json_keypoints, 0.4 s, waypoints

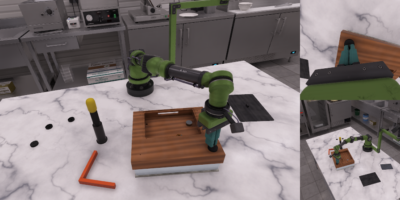R 591 141 124, 5 1 -100, 26 -96 0, 6. Camera 941 -127 592, -80 16 -58, 23 97 -5
{"arm": {"points": [585.1, 140.4, 244.2, 587.4, 154.1, 124.3, 594.3, 128.9, 124.4]}}

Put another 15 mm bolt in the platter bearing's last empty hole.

{"arm": {"points": [581.4, 138.8, 257.9, 584.3, 151.1, 138.0, 589.9, 128.2, 138.1]}}
